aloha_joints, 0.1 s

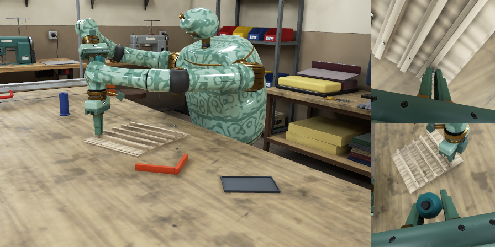R joints 118 51 -70 92 -92 107 -74, 576 -183 226, 0 60 -80, 100 -1 0, 29. L joints 111 -1 -86 47 -130 114 141, 674 8 37, 0 0 -100, 77 64 -1, 6. Torso joints 116. Base. Camera 1205 1282 439, -57 -78 -26, -81 58 2
[1.945, -0.026, -1.504, 0.821, -2.268, 1.986, 2.457, 0.06, 2.066, 0.885, -1.218, 1.605, -1.609, 1.861, -1.299, 0.27, 0.116, 0.000, 0.000, 0.000]

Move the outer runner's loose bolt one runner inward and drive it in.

[1.946, -0.025, -1.505, 0.824, -2.268, 1.986, 2.457, 0.04, 2.068, 0.885, -1.218, 1.604, -1.609, 1.863, -1.300, 0.01, 0.116, 0.000, 0.000, 0.000]
